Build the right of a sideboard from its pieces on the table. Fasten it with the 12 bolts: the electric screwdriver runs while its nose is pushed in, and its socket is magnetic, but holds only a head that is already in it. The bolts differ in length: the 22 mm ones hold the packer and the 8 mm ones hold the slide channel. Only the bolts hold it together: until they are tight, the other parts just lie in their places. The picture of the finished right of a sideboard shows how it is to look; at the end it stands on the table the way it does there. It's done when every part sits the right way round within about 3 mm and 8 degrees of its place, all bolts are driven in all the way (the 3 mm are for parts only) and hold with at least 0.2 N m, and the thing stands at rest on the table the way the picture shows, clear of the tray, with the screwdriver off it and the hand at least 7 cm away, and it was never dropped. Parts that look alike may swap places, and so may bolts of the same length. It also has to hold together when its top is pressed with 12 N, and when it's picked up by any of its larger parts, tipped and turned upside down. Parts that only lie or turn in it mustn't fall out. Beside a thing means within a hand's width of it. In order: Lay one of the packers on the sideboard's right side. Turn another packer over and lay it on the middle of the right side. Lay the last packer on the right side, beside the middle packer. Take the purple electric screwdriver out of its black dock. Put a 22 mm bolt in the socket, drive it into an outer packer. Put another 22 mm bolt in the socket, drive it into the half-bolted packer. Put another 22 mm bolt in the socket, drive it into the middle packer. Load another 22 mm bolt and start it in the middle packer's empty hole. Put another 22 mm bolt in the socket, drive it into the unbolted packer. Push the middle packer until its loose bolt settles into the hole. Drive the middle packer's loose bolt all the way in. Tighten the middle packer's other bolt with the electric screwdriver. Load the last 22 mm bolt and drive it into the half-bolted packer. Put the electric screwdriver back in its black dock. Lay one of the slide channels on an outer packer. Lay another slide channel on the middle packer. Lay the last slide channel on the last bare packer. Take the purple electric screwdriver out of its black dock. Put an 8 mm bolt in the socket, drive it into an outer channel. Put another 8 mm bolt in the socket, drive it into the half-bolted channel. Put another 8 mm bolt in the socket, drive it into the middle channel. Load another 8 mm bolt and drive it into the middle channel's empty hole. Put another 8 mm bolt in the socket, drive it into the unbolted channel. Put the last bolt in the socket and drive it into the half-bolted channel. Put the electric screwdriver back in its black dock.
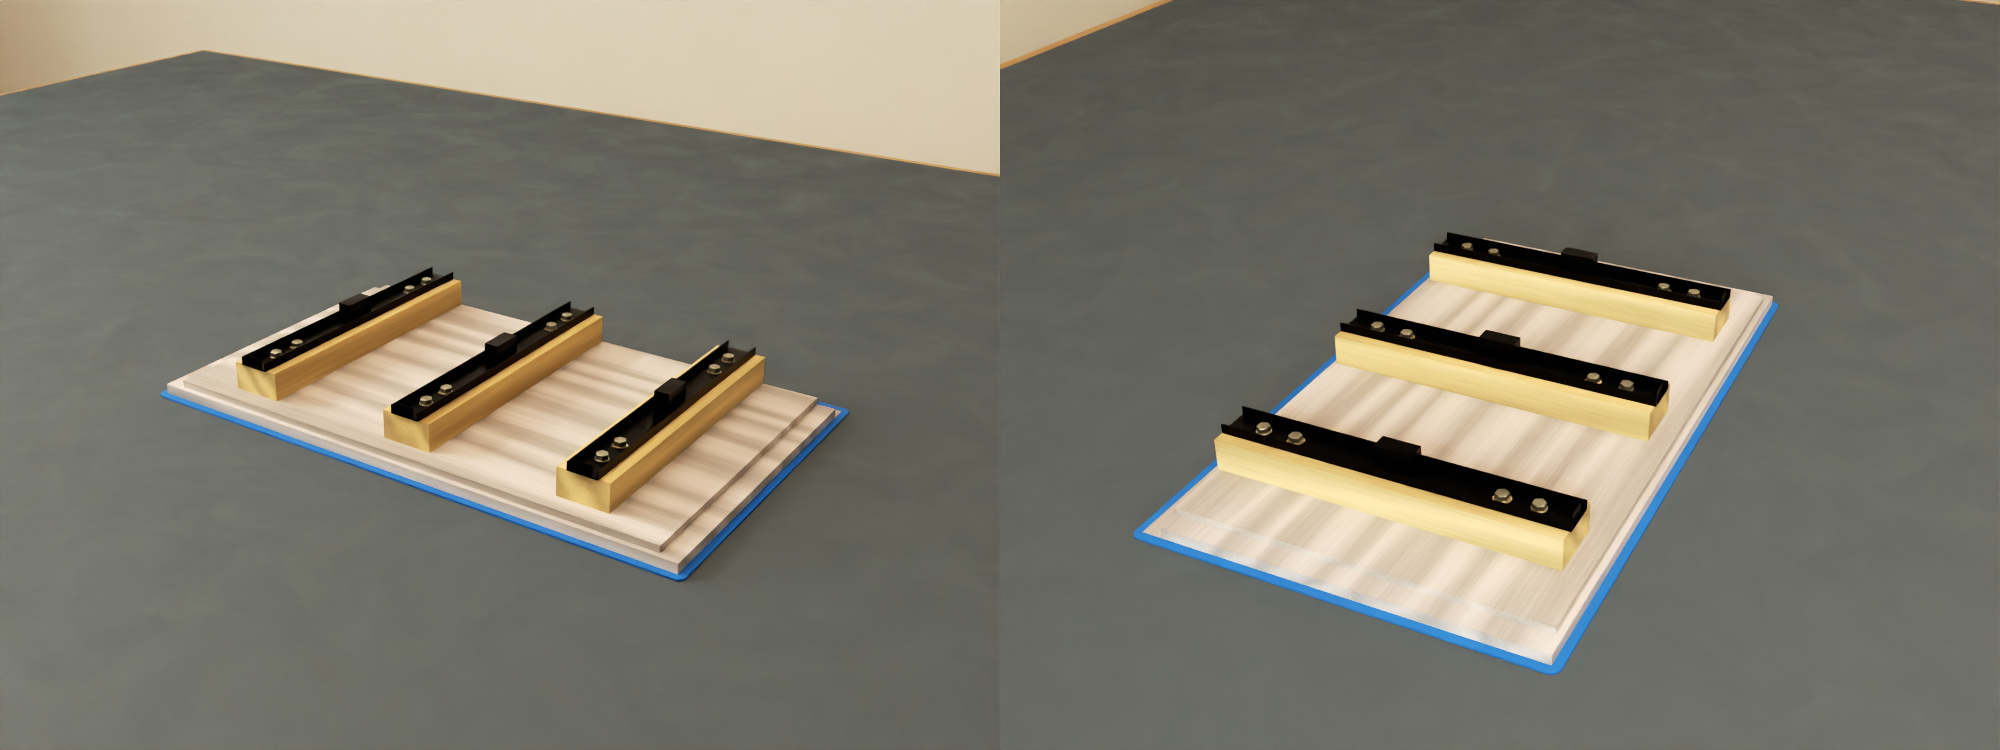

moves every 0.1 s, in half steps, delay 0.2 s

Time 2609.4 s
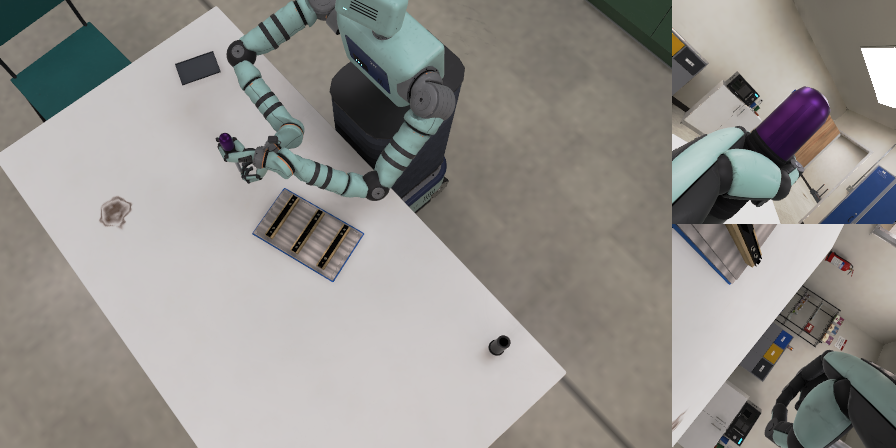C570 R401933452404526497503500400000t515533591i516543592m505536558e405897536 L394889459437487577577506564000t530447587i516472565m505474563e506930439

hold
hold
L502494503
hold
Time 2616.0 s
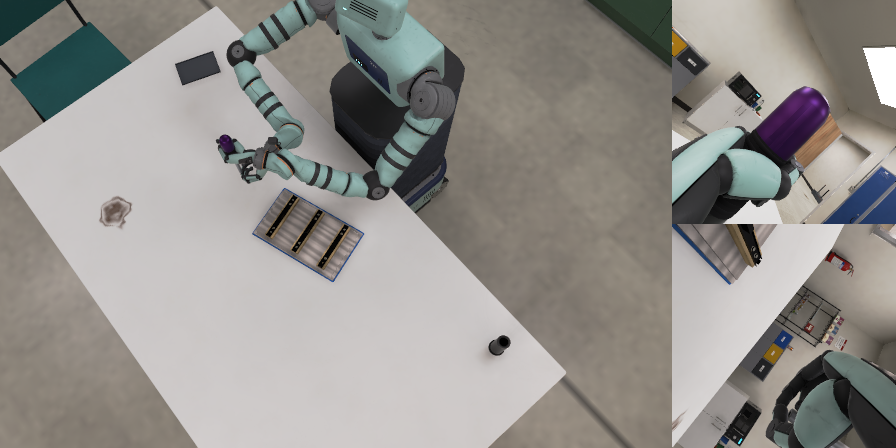C570 R401933452404526497503500400000t514533591i516543592m505536558e405897536 L394890458437487577577506564000t530447587i516472565m505474563e507930439

Rt500502499
hold
hold
Li501491477
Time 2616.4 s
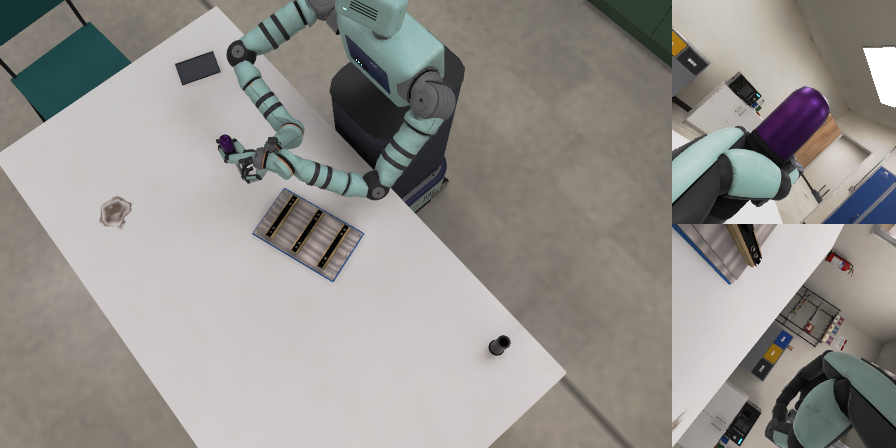C570 R401933452404526497503500400000t515533590i516543592m505536558e405897536 L394890458437487577577506564000t530447587i516472565m505474563e507930439

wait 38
L500498504
L501502506
L503502505
L502500503
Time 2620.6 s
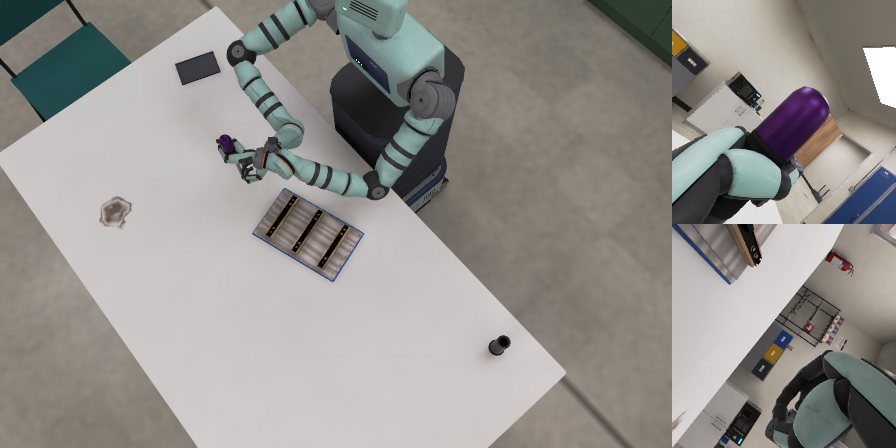C570 R401933452404526497503500400000t515533590i516543592m505536558e405897536 L394890459437487577577506564000t530447587i516472565m505474563e507930439

L501498502
hold
L503496501
Rt501502499
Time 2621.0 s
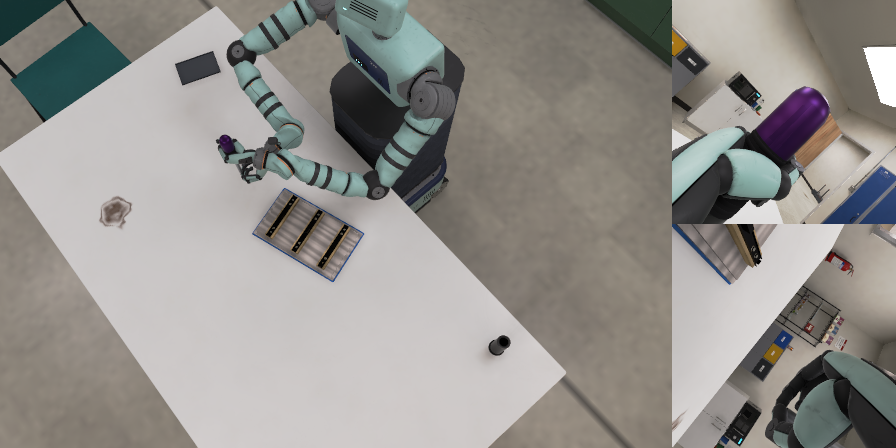C570 R401933452404526497503500400000t515533591i516544592m505536558e405897536 L394891459437487577577506564000t530447587i516472565m505474563e507930439

hold
Li500491477
hold
Rt500502499
hold
Li501491477
hold
hold
hold
hold
hold
hold
hold
hold
Li502491477
hold
hold
hold
hold
hold
hold
Li501491477
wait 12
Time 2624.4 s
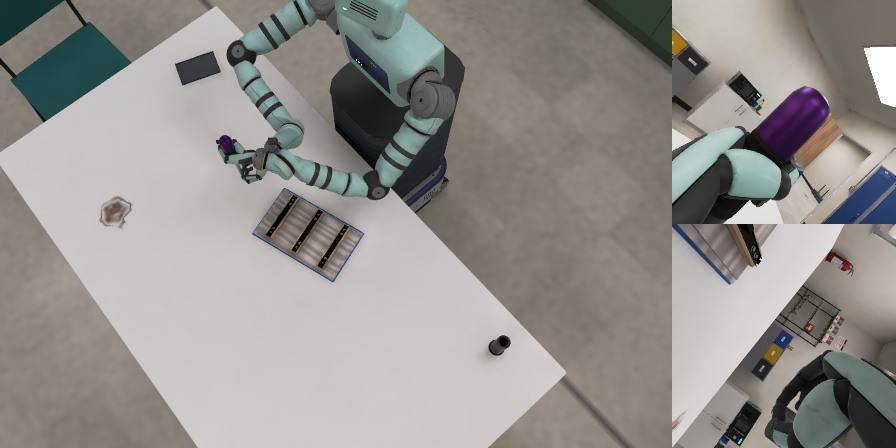C570 R401933452404526497503500400000t515533591i516544592m505536558e405897536 L394891459437487577577506564000t530447587i516472565m505474563e507930439

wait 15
Li500491477
Rt499502499
hold
hold
Li501491477
Rt500501499i500499499
Rt501500500i500499500
Rt500499500i500501500
Rt500498500i500502500
Rt500497500i500503500
Rt500496500i499505500
Ri499505500m500500502
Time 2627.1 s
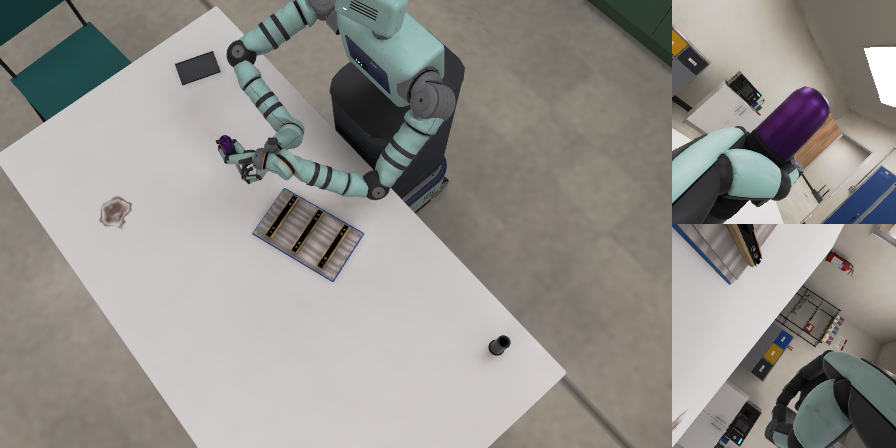C570 R401933452404526497503500400000t515531591i516546592m505536558e405897536 L394891459437487577577506564000t530447587i516472565m505474563e507930439

hold
Ri500502499m500500502 Li502491477
Rm500500502
L502494503
L501490502
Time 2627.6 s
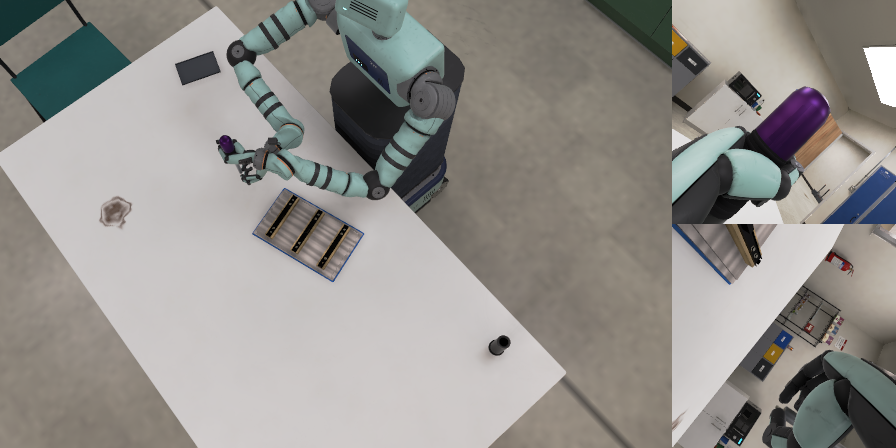C570 R401933452404526497503500400002t515528591i515551592m505536561e405897536 L394891459437487577577506564000t530447587i516472565m505474563e507930439

L503484501
L504480502
L505480504
L502482503
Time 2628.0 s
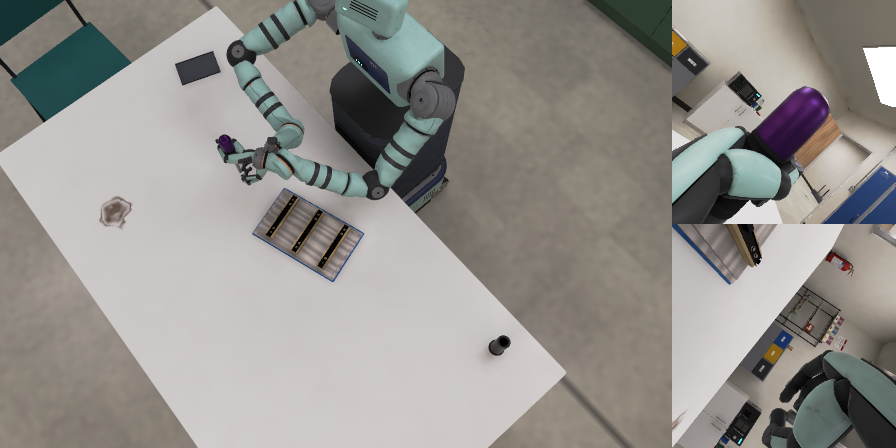C570 R401933452404526497503500400003t515528591i515551591m505536562e405897536 L394889458437487577577506564000t530447587i516472565m505474563e506930439

L502486503
Li501491477
hold
hold
